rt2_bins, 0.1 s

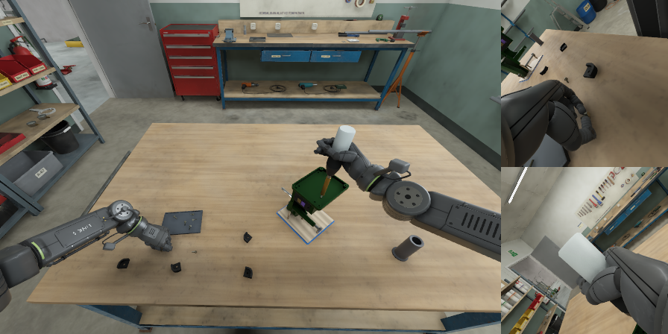R 520 -170 379, 34 94 3, 94 -34 3, 0, tips 15 44 98, 17 47 104, 4 37 100, -10 44 104, -24 61 92. L 428 305 -3, 0 0 -100, 16 99 0, 0, tips 15 -30 88, 16 -49 89, 5 -36 59, -8 -34 53, -17 -33 48. Base. Camera 136 0 677, 72 0 -69, 0 -100 0

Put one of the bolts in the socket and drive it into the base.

0 128 128 128 128 128 128 255 128 128 128 128 128 128 128 128 128 128 127 128 128 128 128 128 128 127 128 128 128 255 128 127 128 128 128 128 128 128 128 128 128 127 128 128 127 128 128 128
